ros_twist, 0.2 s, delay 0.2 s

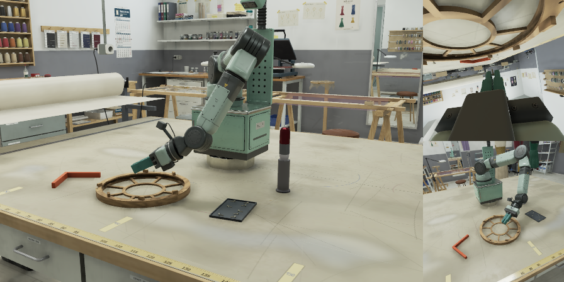R 495 -61 96, 35 -82 -44, 92 39 0, 6. Camera 1460 827 465, -83 -52 -22, -53 85 0

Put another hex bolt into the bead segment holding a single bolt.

twist: {linear: {x: 0.019, y: -0.211, z: -0.036}, angular: {x: -0.25, y: -0.17, z: 0.23}}
gripper: {position: 0.000}
